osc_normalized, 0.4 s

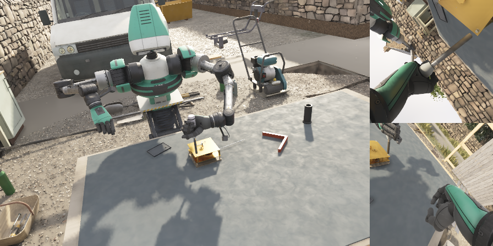R 500 -300 994, 0 0 -100, 94 35 0, 3, tips 17 34 107, 18 60 108, 7 43 74, -10 40 66, -21 39 60. L 635 3 971, 50 -87 -3, 87 49 7, 0, tips 35 -65 102, 20 -38 68, 5 -37 68, -9 -32 64, -22 -31 61. Base. Camera 1609 -162 1563, -87 16 -47, 26 96 -14

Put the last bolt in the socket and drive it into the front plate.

[0.000, 0.000, 0.000, 0.000, 0.000, 0.000, 0.95, 0.000, 0.000, 0.000, 0.000, 0.000, 0.000, 0.000, 0.000, 0.000, 0.000, 0.000, 0.000, 0.000, 0.000, 0.000, 0.003, -0.001, 0.013, 0.000, 0.000, 0.000, 1.00, 0.000, 0.000, 0.000, 0.000, 0.000, 0.000, 0.000, 0.006, 0.000, -0.002, 0.006, -0.006, 0.000, 0.000, 0.000, 0.000, 0.000, 0.000]
